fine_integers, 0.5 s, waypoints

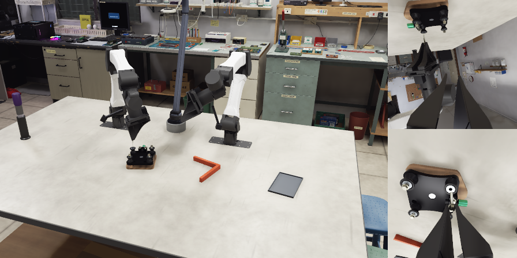R 342 -62 100, -9 20 -98, -80 -60 -6, 11. L 332 172 208, 43 -80 -41, 89 30 35, 18. Camera 1578 656 777, -86 -30 -41, -33 94 -1
34222,-6218,10003,-26780,13193,2511,1072,33179,17180,20784,13549,15035,-4369,1777

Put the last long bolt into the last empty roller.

34476,-6346,10003,-26977,12859,2340,688,33149,17154,20679,13479,15004,-4294,1774
